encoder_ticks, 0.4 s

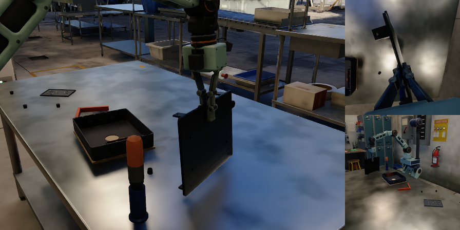R joints 1 38 2 69 -8 71 -14, 633 -27 202, 3 -11 -99, 30 -95 11, 3. Torso joints 280. Base. Camera 83 -619 532, 55 75 -38, 81 -59 -1
2059,2485,2072,2838,1961,2851,1885,3,280,0,0,2048

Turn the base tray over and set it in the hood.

2058,2479,2072,2829,1961,2864,1883,0,280,0,0,2048
